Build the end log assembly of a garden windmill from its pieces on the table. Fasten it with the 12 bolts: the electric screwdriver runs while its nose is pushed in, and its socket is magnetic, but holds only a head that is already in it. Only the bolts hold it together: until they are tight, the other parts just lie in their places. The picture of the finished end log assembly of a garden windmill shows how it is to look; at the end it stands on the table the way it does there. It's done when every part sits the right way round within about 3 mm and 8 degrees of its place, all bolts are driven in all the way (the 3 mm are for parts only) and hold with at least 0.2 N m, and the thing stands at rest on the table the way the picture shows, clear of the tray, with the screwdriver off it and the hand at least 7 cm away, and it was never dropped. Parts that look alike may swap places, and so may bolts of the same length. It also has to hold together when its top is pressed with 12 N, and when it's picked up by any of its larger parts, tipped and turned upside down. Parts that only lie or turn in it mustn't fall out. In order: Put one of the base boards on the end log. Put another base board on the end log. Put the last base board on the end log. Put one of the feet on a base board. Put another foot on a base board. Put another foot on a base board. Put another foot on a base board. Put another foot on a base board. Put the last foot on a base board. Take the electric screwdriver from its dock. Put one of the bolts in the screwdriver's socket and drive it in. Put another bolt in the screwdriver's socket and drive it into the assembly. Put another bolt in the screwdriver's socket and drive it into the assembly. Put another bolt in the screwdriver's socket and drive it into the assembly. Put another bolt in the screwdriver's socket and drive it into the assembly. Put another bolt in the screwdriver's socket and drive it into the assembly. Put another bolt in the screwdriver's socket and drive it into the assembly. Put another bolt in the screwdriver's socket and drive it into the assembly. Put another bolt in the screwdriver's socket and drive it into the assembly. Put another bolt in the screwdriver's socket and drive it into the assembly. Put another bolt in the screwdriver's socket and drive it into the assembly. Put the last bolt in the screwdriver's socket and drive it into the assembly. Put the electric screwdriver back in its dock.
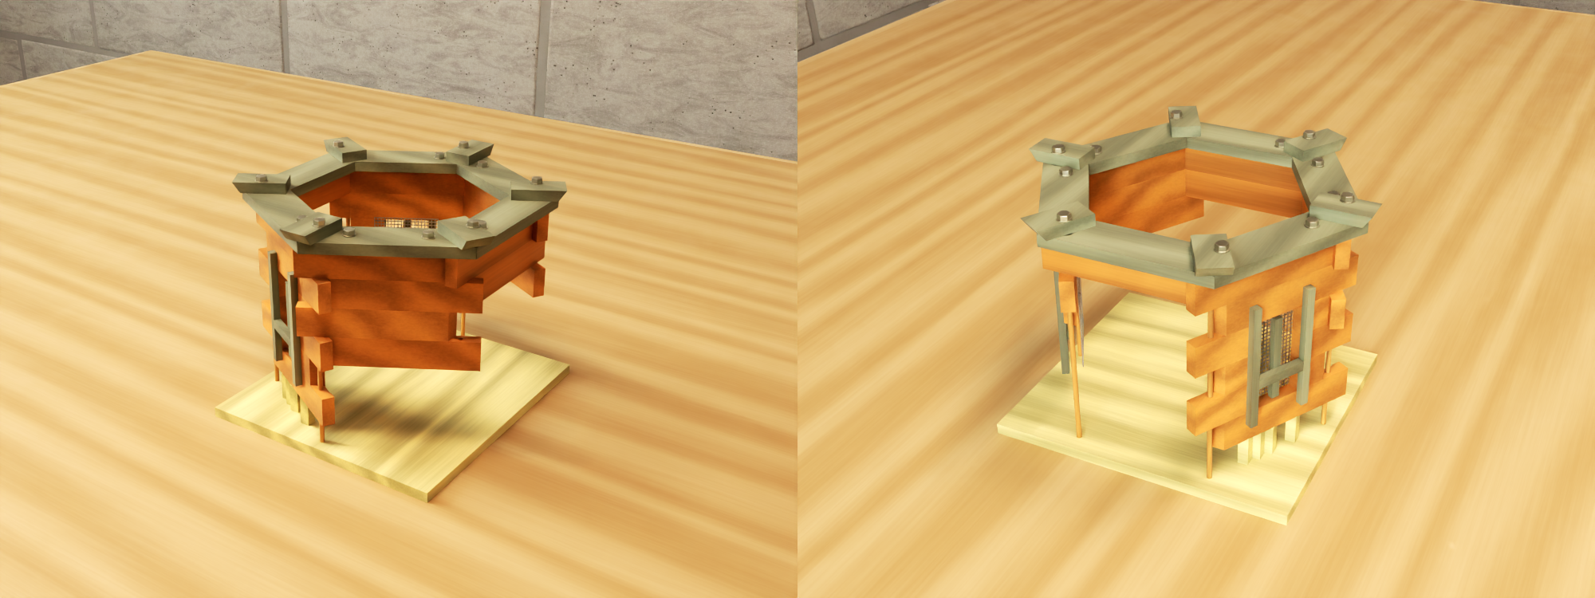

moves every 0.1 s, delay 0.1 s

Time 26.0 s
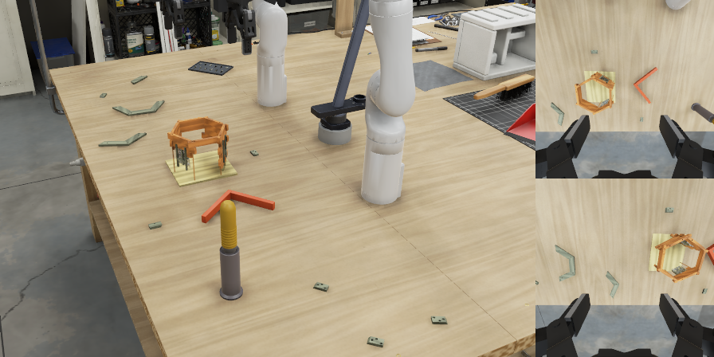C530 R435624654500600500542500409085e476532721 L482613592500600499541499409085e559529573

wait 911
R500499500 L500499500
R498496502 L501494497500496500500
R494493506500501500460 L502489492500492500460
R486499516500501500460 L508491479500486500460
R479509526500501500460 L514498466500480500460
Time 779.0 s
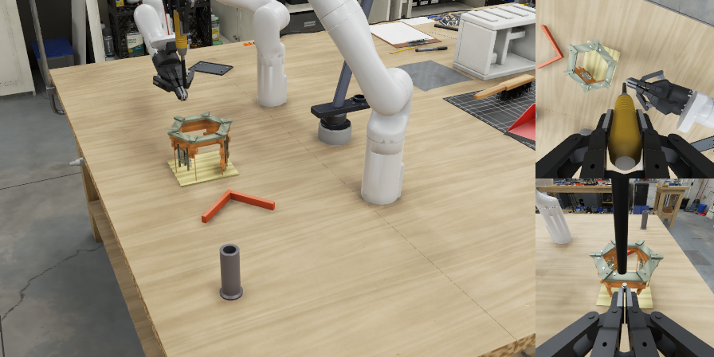C530 R440664642540541418410500456001e419593776 L443615639500600500434499575030e512551605

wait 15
L497502502
L495505503
L497507502
L499505500
L500504500
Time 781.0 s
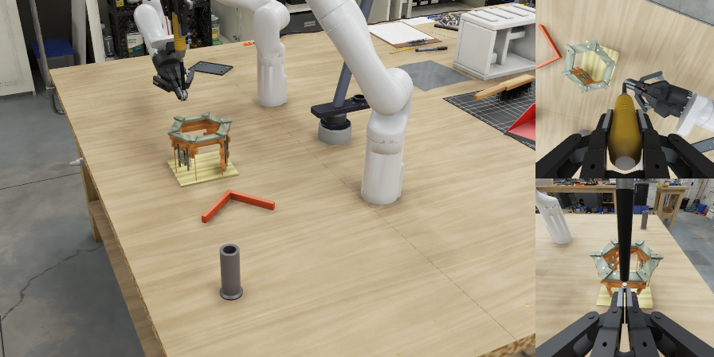C530 R440664642540541418410500456001e419593776 L441617640500600500434500575030e511552606

L500503500
L500502500
hold
hold
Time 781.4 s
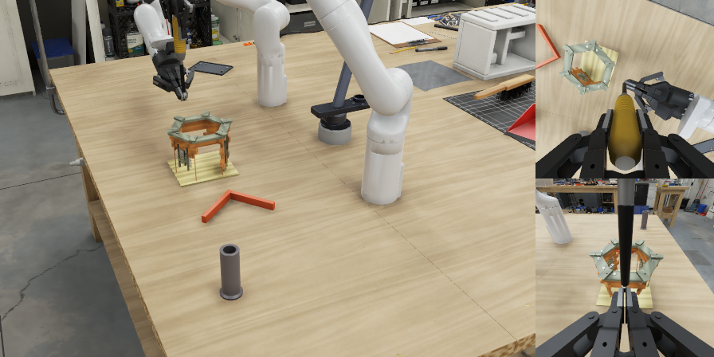C530 R440664642540541418410500456001e419593776 L441619640500600500434499575030e511552605

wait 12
L500500500
L500501500
L500502500
L500501499
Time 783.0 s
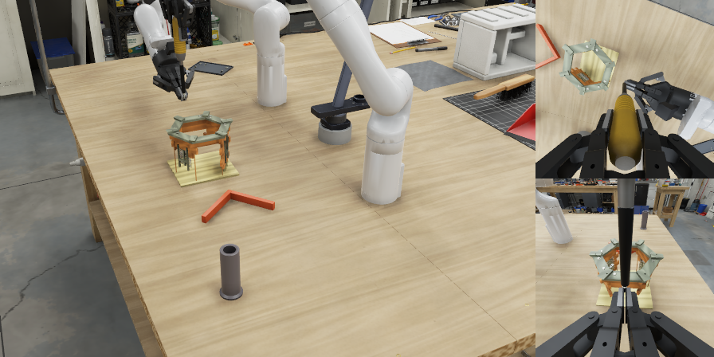C530 R440664642540541418410500456001e419593776 L441619640500600500434499575030e511551605

L500500499
hold
L500500500499495500500
L500500500499484500500e504500507
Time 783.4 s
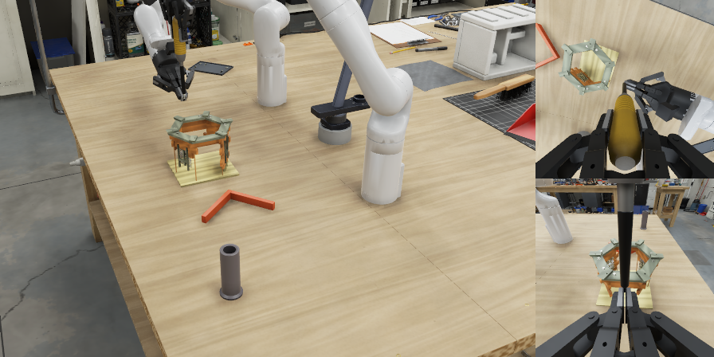C530 R440664642540542418410500456001e419593776 L441619639500600501434499575030e512551605

L500500500500475500500
L500499500500472500500
L500499500499472500500
L501500500499472500500
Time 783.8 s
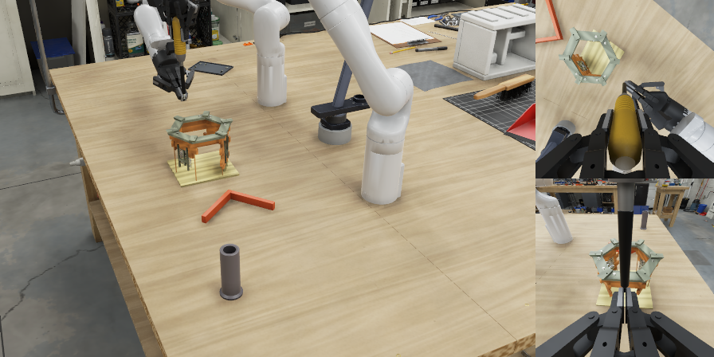C530 R440664642540541418410500456001e419593776 L441619639499600501414499551030e513551607

L501500500499472500500
L500500499500472500500
L500500500500472500500
L500500500499472500500
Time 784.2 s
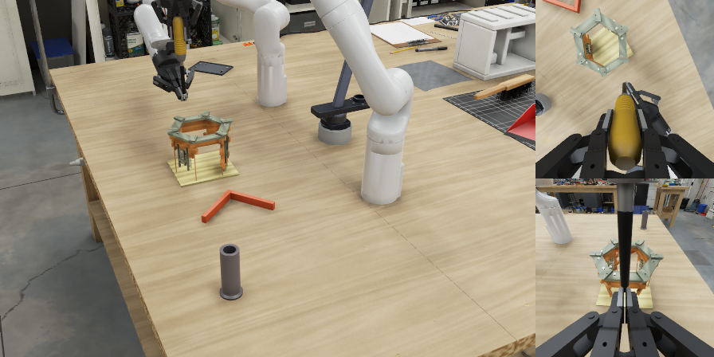C530 R440664642540542418410500456001e419593776 L441619639499600500401499511030e514551609

L501499501499472500500
L500499500499477500500
L500499499500488500500
hold
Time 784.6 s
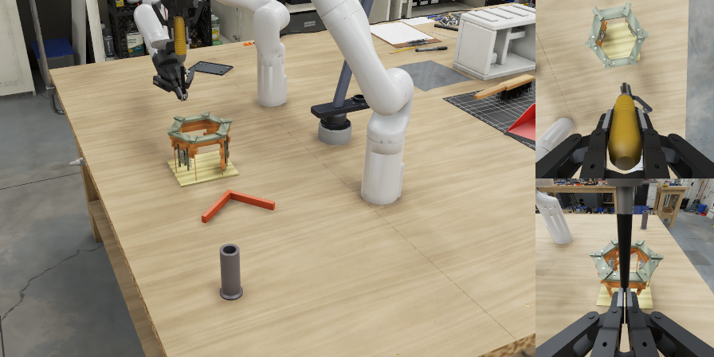C530 R440664642540541418410500456001e419593776 L441620640499600499403499476030e514552611

L500499500
hold
hold
hold
hold
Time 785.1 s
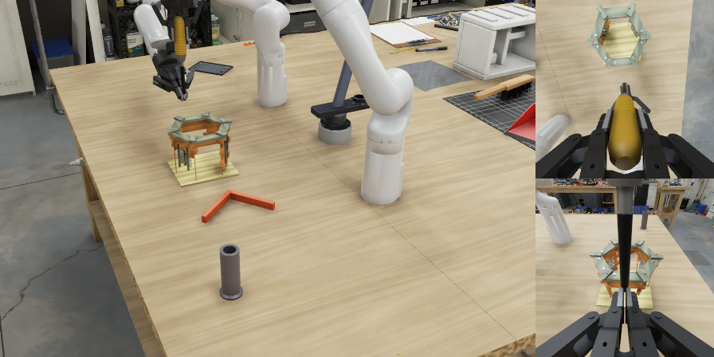C530 R440664642540541418410500456001e419593776 L441620639499600499405499470030e514552611

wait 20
R500500500500500500514
R500500500500500500503
hold
R500502500
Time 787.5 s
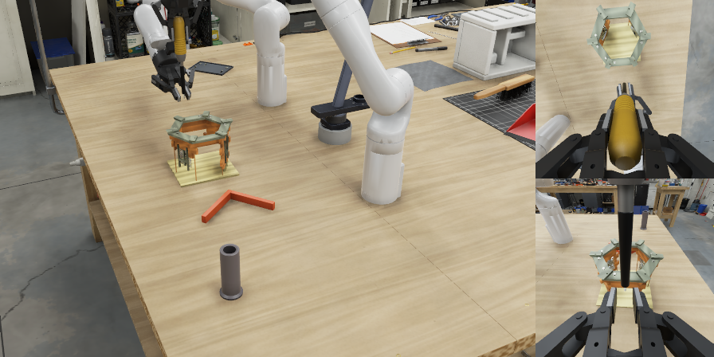C530 R440664642540541418410500456012e419593776 L441619639499600499405499470030e514552611

R500505499
R500507499 L503499498500507500500
R500507499 L507499496500516500500
R499505499 L513498491500521500500
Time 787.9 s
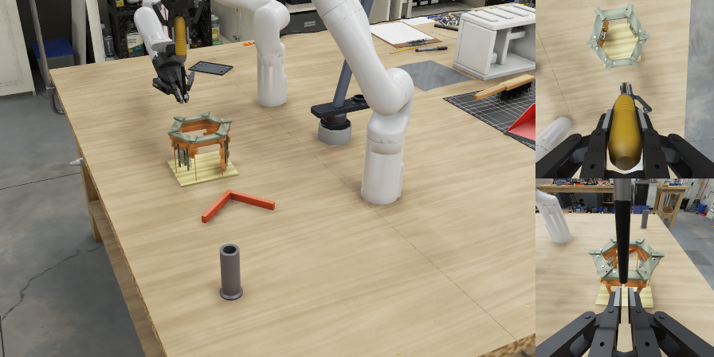C530 R440666642540541418410500456008e418594776 L442620639499600499403499477030e515551611

L519498487500522500500
R501500497 L523500484500522500500
R504500494 L524503485500522501500
R509499487 L520507488500522500500
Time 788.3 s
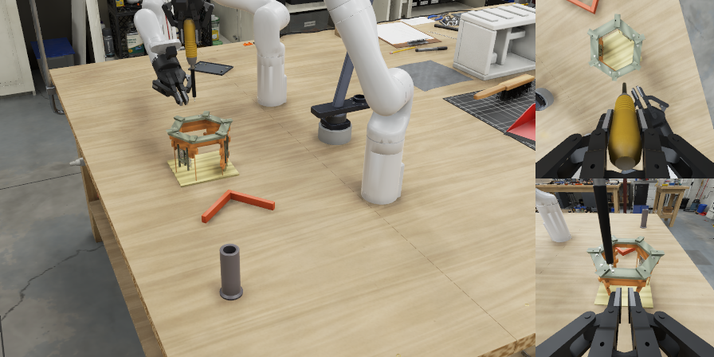C530 R440667641540541418410500456008e417596775 L450620633499600500400499509030e523544605

R511500480 L514508492500522500500
R513500476 L508507495500521500500
R512499476 L504505498500522500500
R510500480 L501503499500522500500
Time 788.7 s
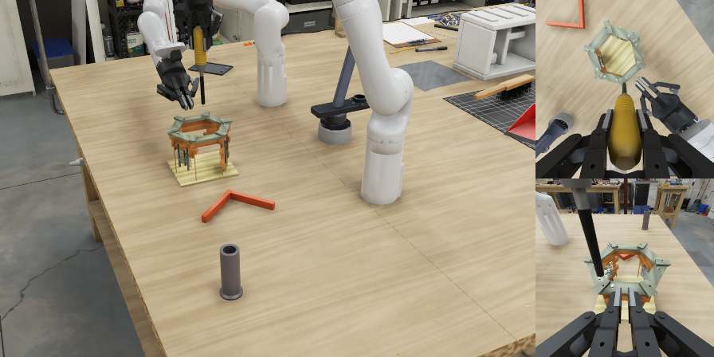C530 R444667632540541418410500456008e413597768 L456623630499600500409499541030e529540600

R508502486 L500501500500522500500
R504503492 L500500500500522500500
R501502497 L500499501500521500500
L500499500500515500500
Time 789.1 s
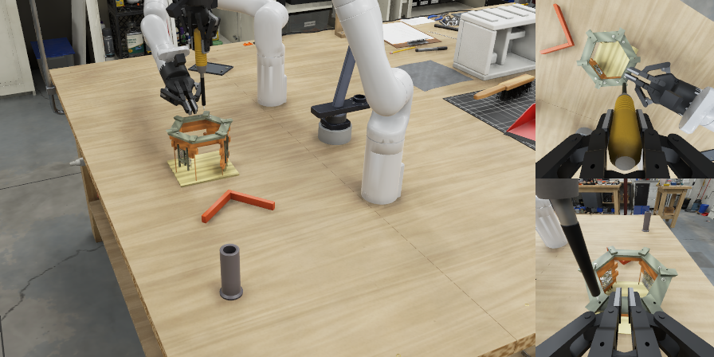C530 R447668627540541418410500456008e410598762 L456624630499600501427499568030e528540598

R500501500
hold
L500499501500500500500
hold
hold
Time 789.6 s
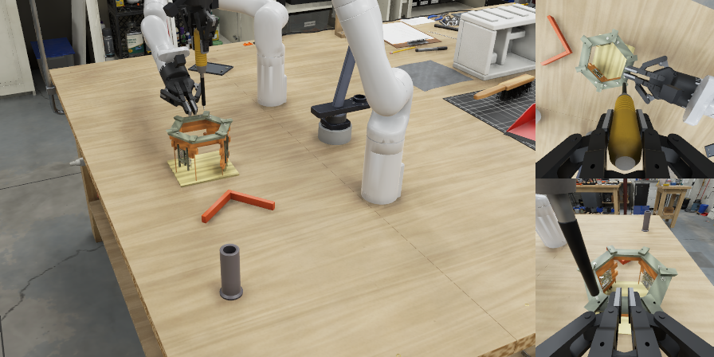C530 R447668627540541418410500456008e410599762 L456624630499600501434499575030e528540597

hold
hold
hold
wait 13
L499500501499500499500
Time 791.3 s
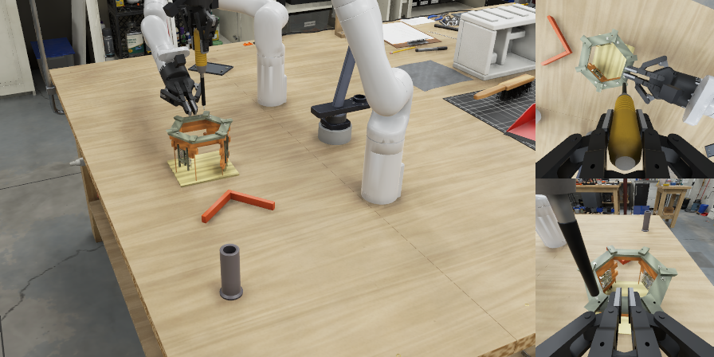C530 R447668627540541418410500456008e410598762 L456624630499600501434499575030e528540597

L498501501
L499503501
L499503500
L499503500
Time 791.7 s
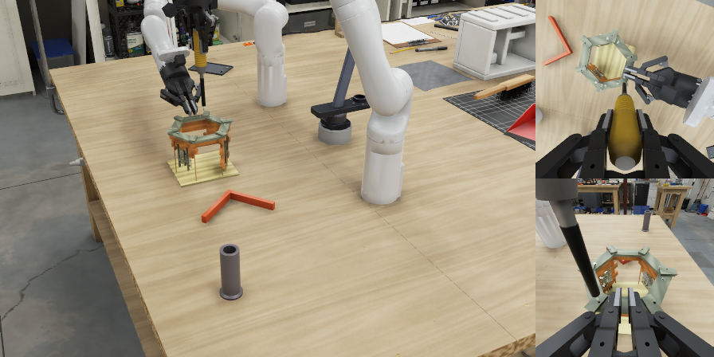C530 R447668627540541418410500456008e410598762 L455625631500600500434500575030e527541598

L499502500
hold
hold
hold
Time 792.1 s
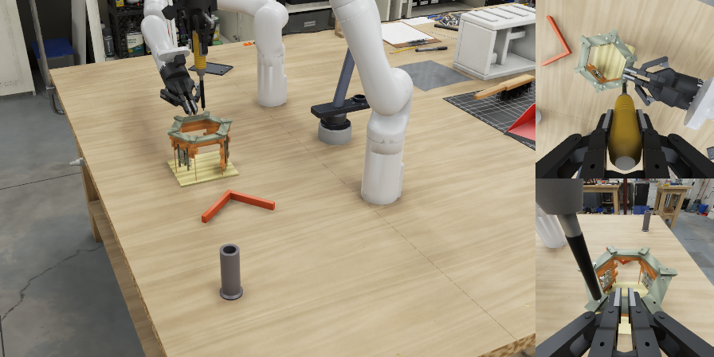C530 R447668627540541418410500456008e410598762 L455626631500600500434500575030e526541598

hold
hold
hold
hold
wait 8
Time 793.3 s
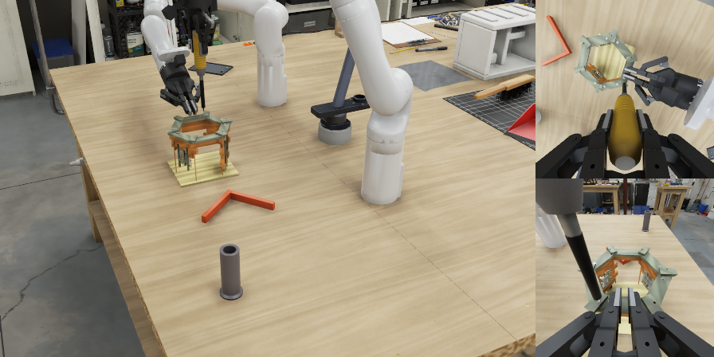C530 R447668627540541418410500456008e410598762 L455626631500600500434500575030e526541598

L502500499
L503500498501500501500
hold
hold
hold
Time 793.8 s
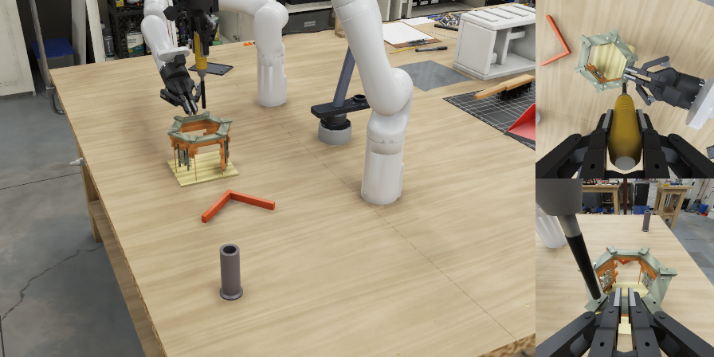C530 R447668627540541418410500456008e410598762 L456626630499600501434499575030e528540597

hold
hold
hold
hold
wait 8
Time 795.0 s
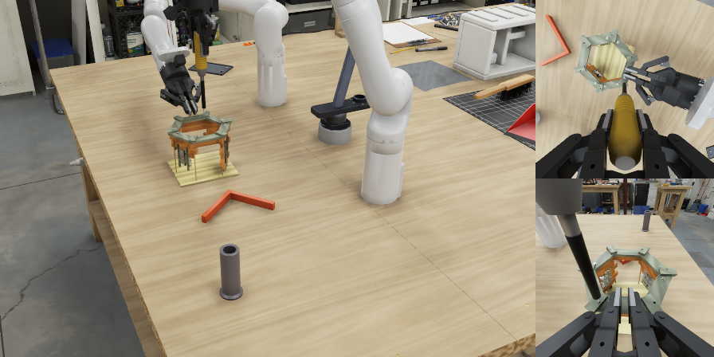C530 R447668627540541418410500456008e410598762 L456626630499600501434499575030e528540597

L500500500
L500502500
L501503499
hold
L500499500
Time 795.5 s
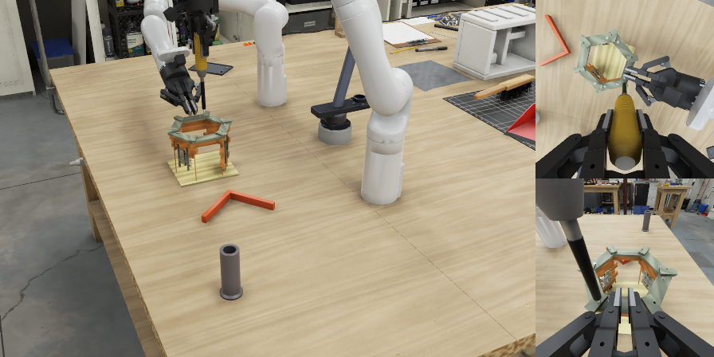C530 R447668627540541418410500456008e410598762 L456627630499600501434499575030e528540597

L500499502499500500500
hold
hold
L500500500
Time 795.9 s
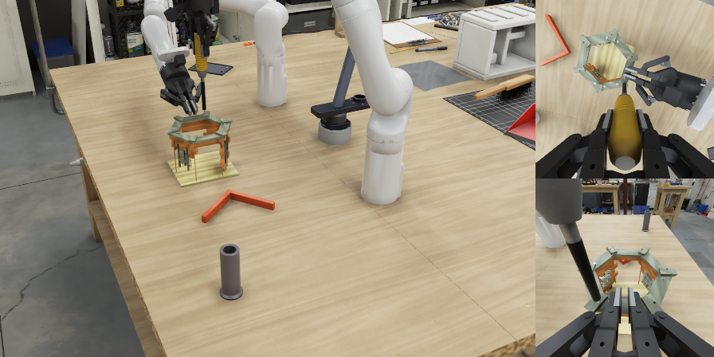C530 R447668627540541418410500456008e410598762 L456627630499600500434499575030e528540598

L500501500
L500503500
L500503499
L500502499
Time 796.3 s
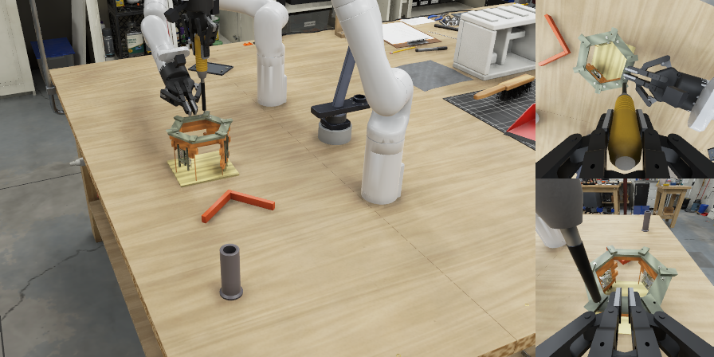C530 R447668627540541418410500456008e410598762 L456628631499600500434499575030e528540598

hold
L500500500
hold
hold
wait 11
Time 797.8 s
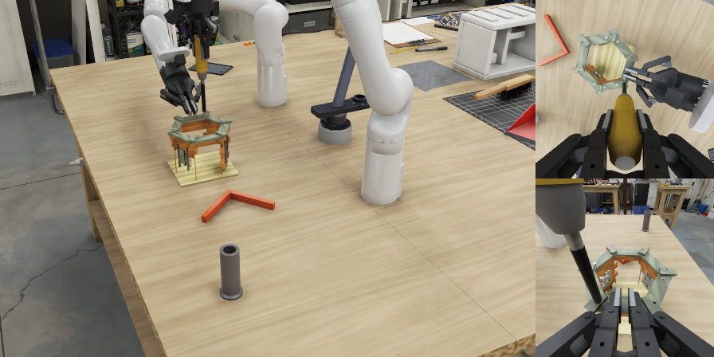C530 R447668627540541418410500456008e410598762 L456629630499600500434499575030e528540598

R500501501 L500502500
R500502501 L500503500
R500503501 L500505500
R500503500 L500507500
hold
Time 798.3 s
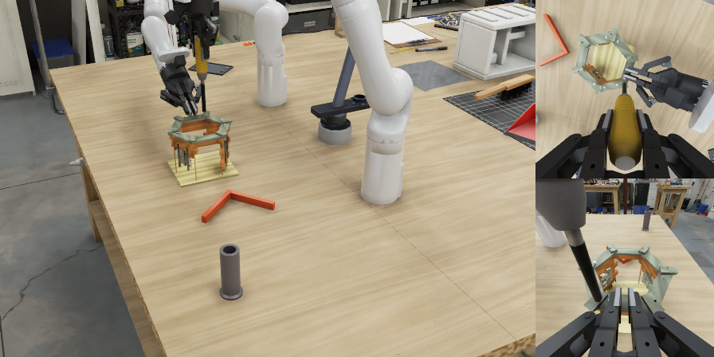C530 R447669627540541418410500456008e409599762 L456629630499600500434499575030e528540598

R500501500
L500505500
hold
hold
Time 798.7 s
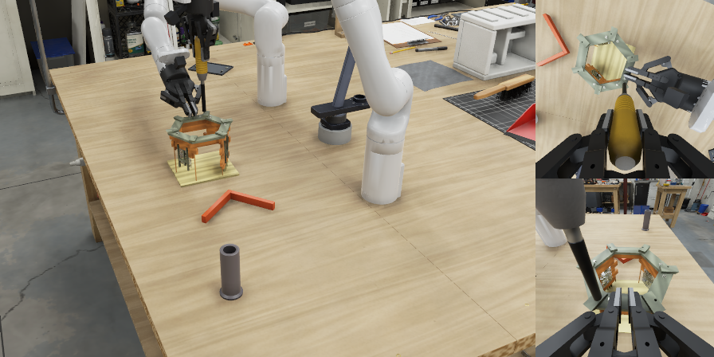C530 R447669627540541418410500456008e409600762 L456629630499600500434499575030e528540598

L500505500
hold
L500506500
hold
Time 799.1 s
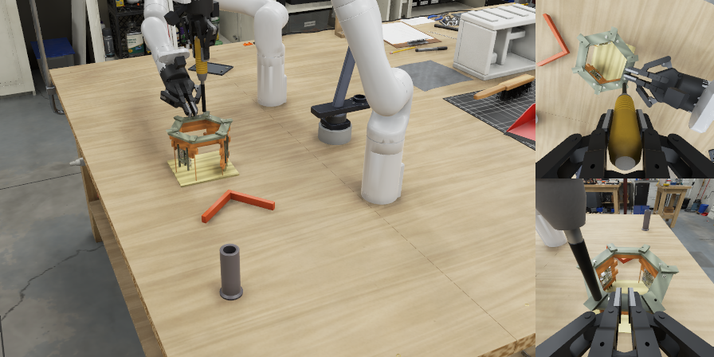C530 R447669627540541418410500456008e409600762 L456630630499600500434499575030e528540598

hold
hold
hold
L500505501
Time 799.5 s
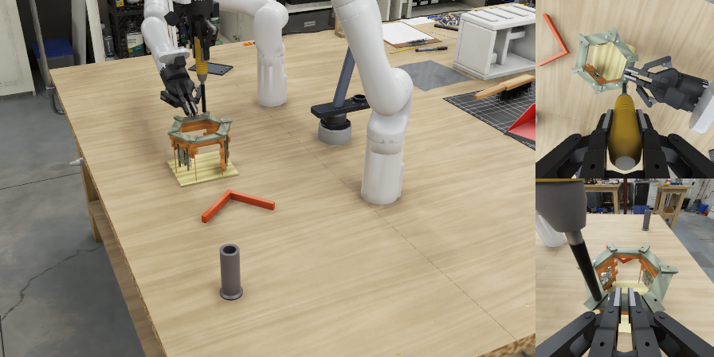C530 R447669627540541418410500456008e409600762 L456630630499600500434499575030e528540598

hold
hold
L500506500
hold
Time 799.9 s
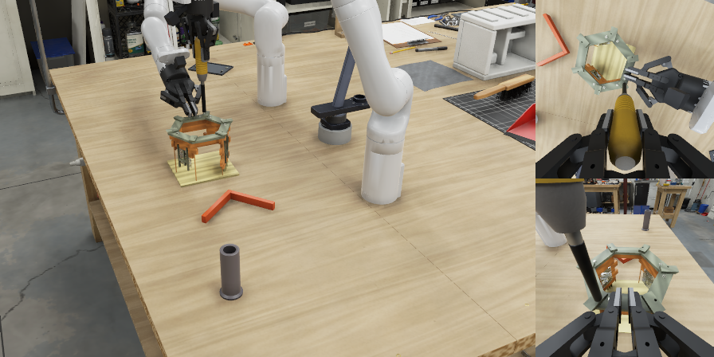C530 R447669627540541418410500456008e409600762 L456630631499600500434500575030e527540598

L500506500
hold
hold
hold
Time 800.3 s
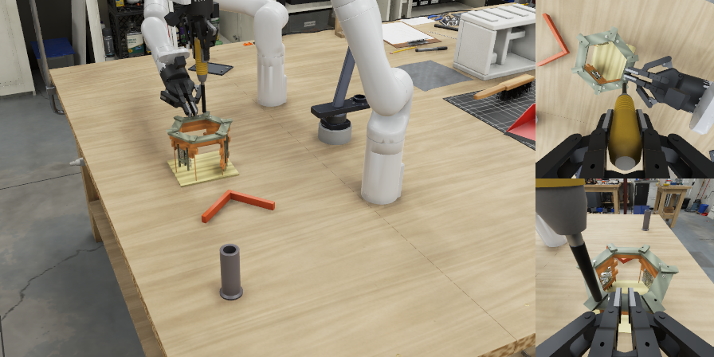C530 R447669627540541418410500456008e409600762 L456630631499600500434500575030e527540598

hold
L500506500
hold
L499506500
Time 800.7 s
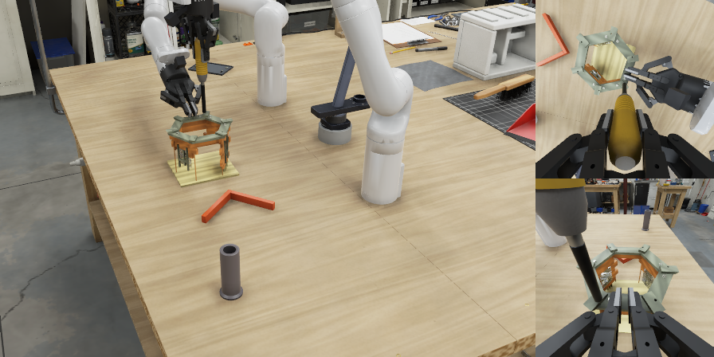C530 R447669627540541418410500456008e409600762 L456630631499600500434499575030e527540598

hold
L500506501
hold
hold
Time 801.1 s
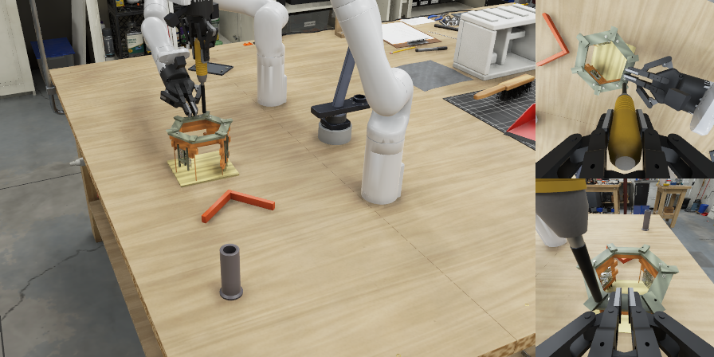C530 R447669627540541418410500456008e409600762 L456631631499600500434500575030e527540598

hold
hold
hold
hold
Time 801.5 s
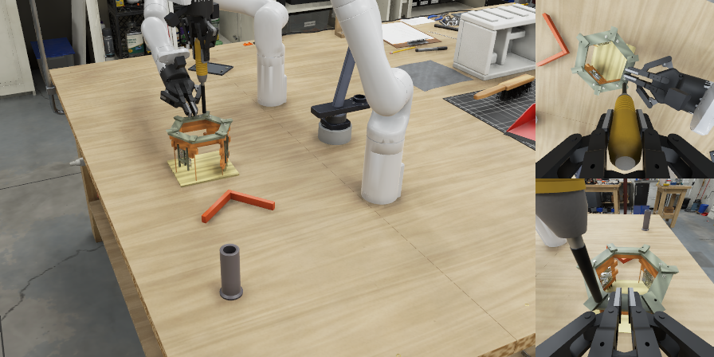C530 R447669627540541418410500456008e409600762 L456631631499600500434500575030e527540598

hold
hold
hold
L500505500
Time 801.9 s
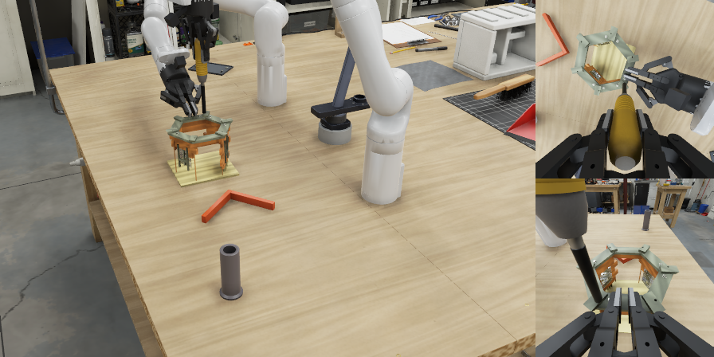C530 R447669627540541418410500456008e409600762 L456631631499600500433500575030e527540598

hold
hold
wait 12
L501502500
L501498500
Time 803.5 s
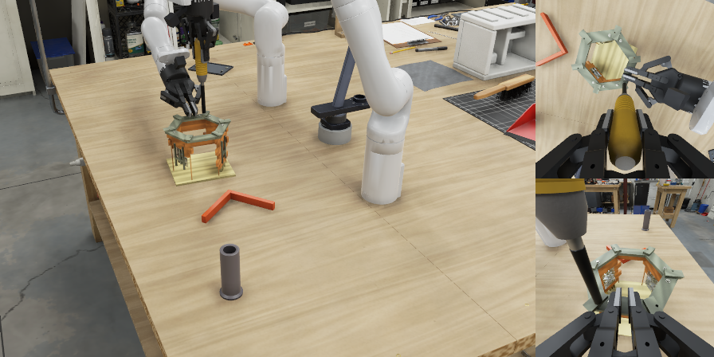C530 R447669627540541418410500456008e409600762 L456631631499600500434499575030e528540598

L501494500
L501492499
L500488499
R500500500 L500484498
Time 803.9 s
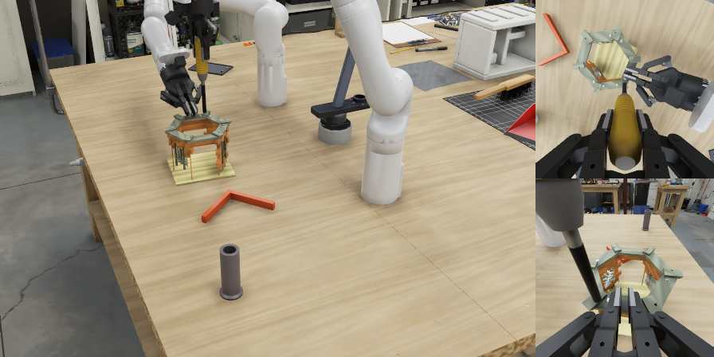C530 R447669627540541418410500456008e409600762 L456629631499600500434500575030e528540598

R501498499 L499481498
R501495500 L498477500
R499494505 L493476504
R495494512 L486480508
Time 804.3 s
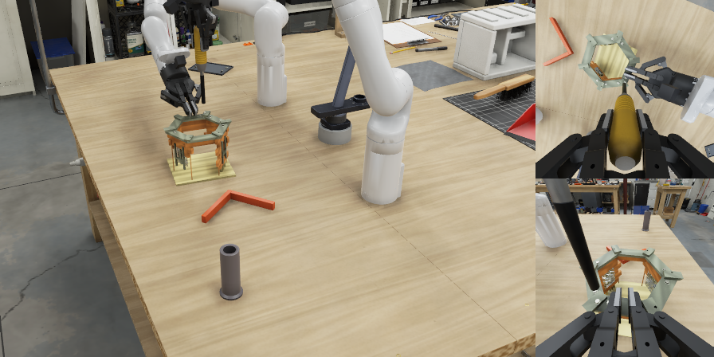C530 R447669627540541418410500456008e410599762 L456623630499600500434499575030e528540597

R491492522 L478488512500500499500
R488487530501500499500 L472493515
R491484536503502496500 L476498515
R497482538506504493500 L484499513
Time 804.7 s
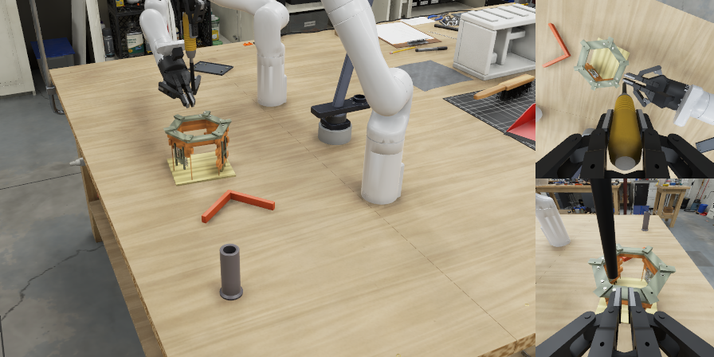C530 R444664636540542418410500456008e415594771 L447615635499600500434500575030e518546602

R504483540510508489500e540456522 L492499508
R507484541514511485500
R511485542515513482500
R512485542516514481500
